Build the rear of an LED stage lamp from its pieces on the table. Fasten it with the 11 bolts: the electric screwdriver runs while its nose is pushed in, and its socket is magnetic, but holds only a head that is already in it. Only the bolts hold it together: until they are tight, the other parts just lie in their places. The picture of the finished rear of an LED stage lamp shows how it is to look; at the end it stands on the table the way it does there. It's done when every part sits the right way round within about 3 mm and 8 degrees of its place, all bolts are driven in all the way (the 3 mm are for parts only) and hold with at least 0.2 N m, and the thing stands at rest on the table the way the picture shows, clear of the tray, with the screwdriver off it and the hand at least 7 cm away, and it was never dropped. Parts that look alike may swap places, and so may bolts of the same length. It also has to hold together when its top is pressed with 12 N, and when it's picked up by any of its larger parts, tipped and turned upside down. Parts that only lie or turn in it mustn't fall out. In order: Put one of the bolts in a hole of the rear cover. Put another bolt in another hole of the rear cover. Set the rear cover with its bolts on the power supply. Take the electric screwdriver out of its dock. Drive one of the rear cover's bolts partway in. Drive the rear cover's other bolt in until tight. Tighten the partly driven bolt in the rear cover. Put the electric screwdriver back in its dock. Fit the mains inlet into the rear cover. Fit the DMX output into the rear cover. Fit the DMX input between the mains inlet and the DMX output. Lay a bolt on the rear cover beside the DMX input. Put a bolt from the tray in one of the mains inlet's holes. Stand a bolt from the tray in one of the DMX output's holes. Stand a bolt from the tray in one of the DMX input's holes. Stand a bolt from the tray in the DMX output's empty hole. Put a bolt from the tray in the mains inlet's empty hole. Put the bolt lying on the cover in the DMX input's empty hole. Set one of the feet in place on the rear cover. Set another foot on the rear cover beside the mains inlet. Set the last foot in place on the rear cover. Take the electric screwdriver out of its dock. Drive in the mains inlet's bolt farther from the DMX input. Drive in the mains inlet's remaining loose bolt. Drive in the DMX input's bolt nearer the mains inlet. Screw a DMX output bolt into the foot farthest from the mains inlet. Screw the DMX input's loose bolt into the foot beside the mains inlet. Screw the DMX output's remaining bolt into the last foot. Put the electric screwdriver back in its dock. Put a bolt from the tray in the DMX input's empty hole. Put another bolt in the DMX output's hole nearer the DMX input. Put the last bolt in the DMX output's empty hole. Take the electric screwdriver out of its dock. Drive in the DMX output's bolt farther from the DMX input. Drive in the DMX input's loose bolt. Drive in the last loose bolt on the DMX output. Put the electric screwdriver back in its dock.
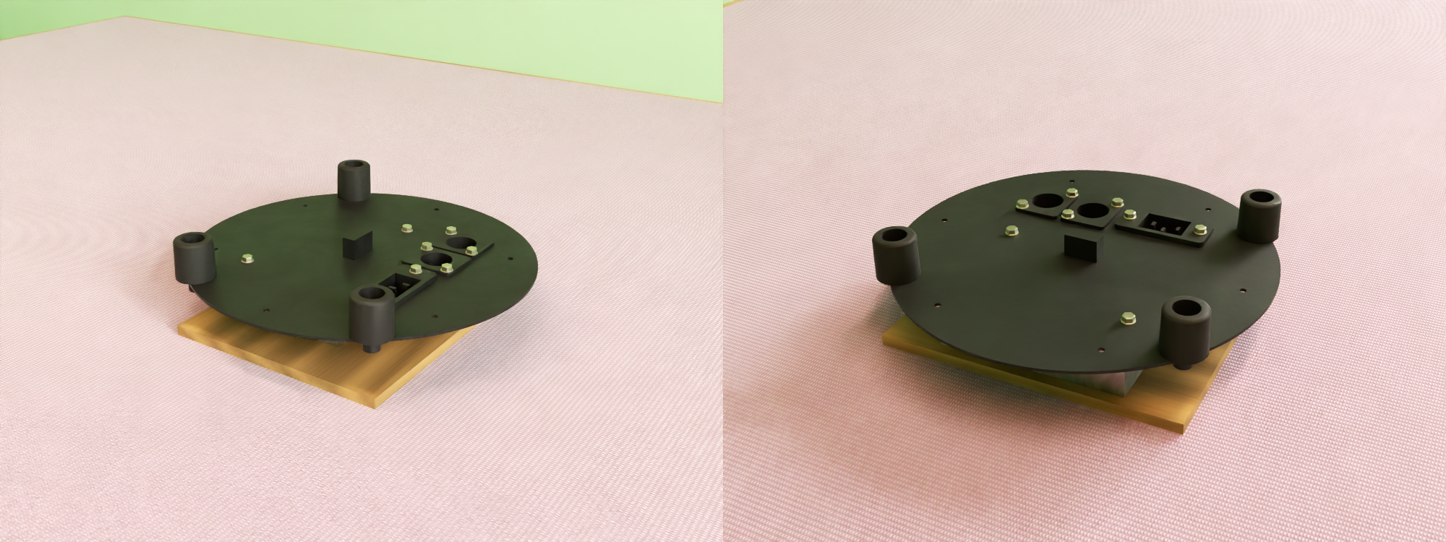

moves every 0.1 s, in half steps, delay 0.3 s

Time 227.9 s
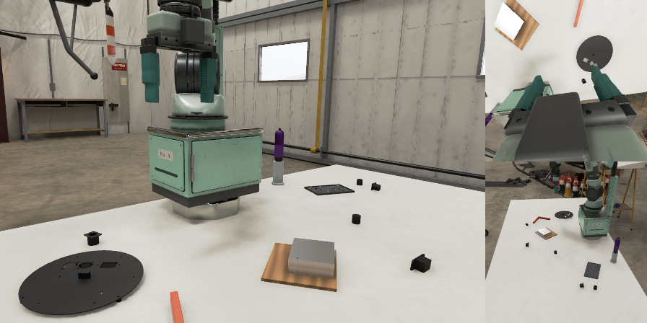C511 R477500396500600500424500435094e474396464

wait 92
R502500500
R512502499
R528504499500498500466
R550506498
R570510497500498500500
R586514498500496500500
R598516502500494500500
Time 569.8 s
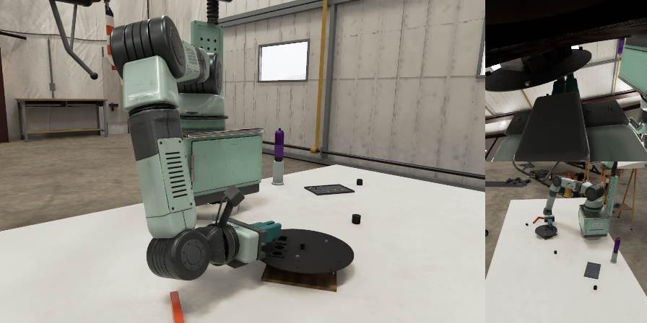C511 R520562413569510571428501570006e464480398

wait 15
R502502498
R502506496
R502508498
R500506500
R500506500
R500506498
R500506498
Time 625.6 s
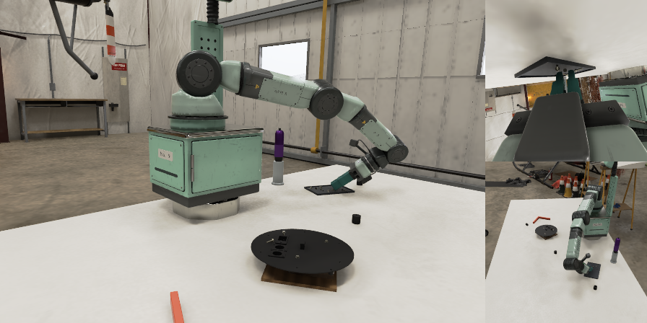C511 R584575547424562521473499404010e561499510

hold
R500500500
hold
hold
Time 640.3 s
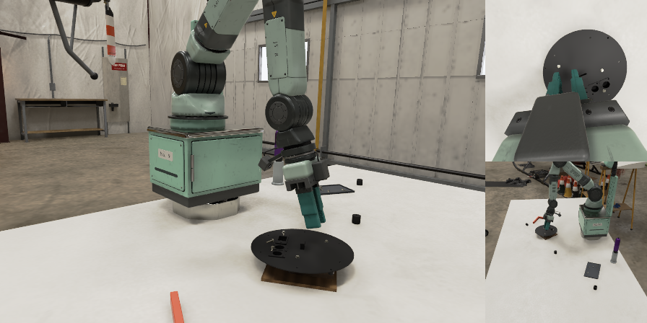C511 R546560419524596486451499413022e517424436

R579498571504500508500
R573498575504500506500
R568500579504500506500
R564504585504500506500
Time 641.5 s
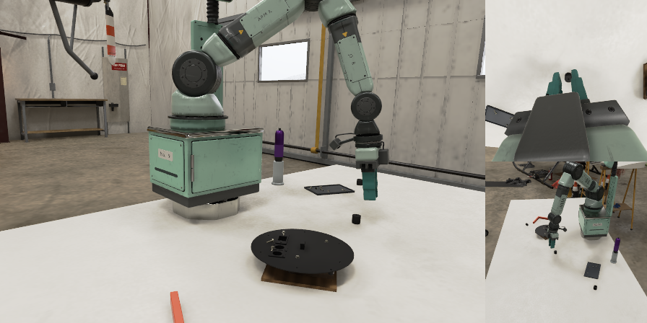C511 R589561471510599494452499412022e547430486

R523508603502500506500
R516508601502498506500
R509510604504498506500
R505512604504500506500
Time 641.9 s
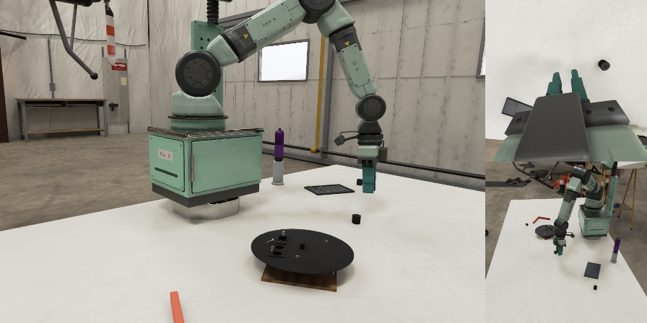C511 R595563494505600496452499412022e549435502

R501512604504500506500
R495514608504500506500
R491514605504500506500
R486516601504500506500
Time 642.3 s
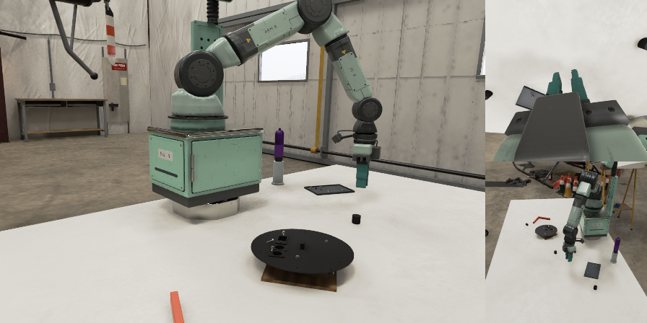C511 R596565516500600499453499412022e549440515

R480518601504500506500
R482520583502500504500
R485520565
R492518540502500502500
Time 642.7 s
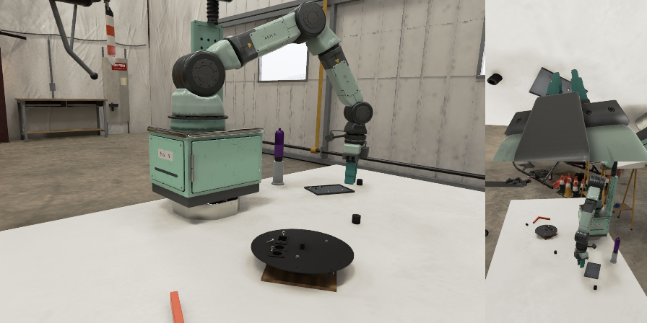C511 R592569541495600502453500412022e547445527

R495514520
hold
R500502502
hold
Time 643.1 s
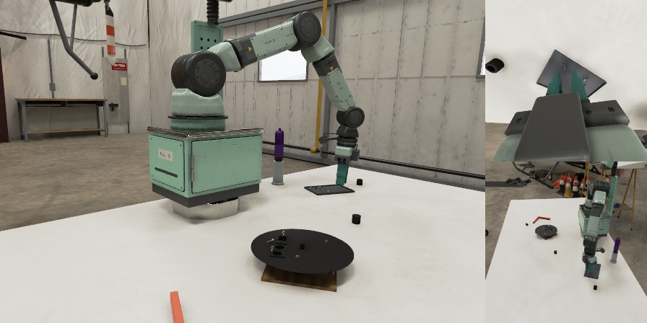C511 R591573548494600503453500412022e546449532

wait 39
R500500500500500500488
R500502500
R498506500
R498508500500498500500
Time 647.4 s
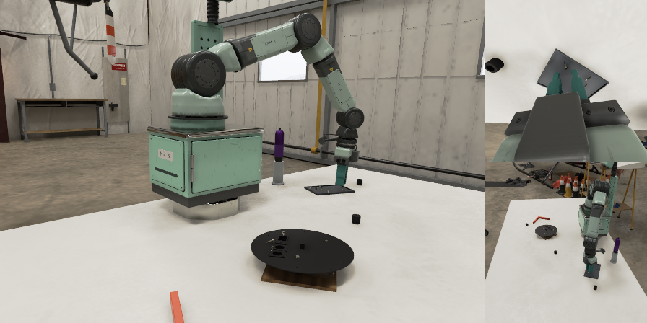C511 R591573549494600503453500412022e546449532

R498510500
R500510500
R500510500
R500510500
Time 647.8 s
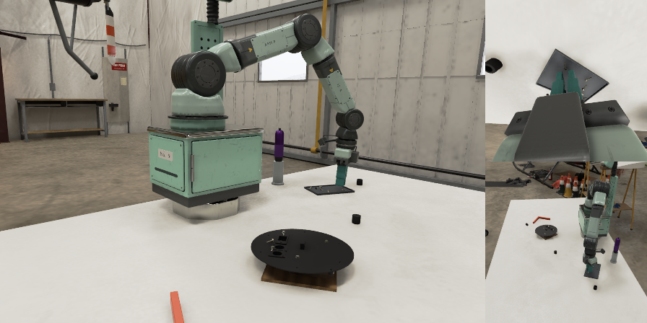C511 R590575549494600503454500411010e547451532

R500510500
R500508500500498500500
R500508498
R500506498
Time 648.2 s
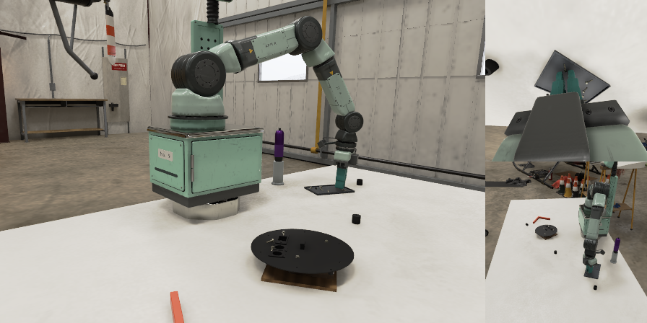C511 R590576549494600503454500411010e547452532

R500506500
hold
R500504500
R500500500
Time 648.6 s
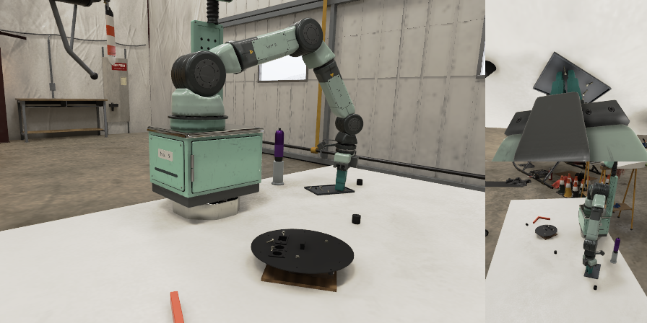C511 R590578548494600503454500411010e548453532

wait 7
R500500500500500500490
hold
hold
hold
hold
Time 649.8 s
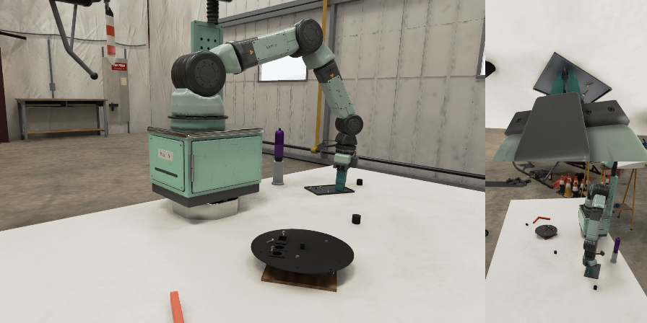C511 R590578549494600503454500411006e548453532

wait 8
R500496498
R500490496500502502500
R505484484502504504500
R511480468504508506500
R514476445506514510500
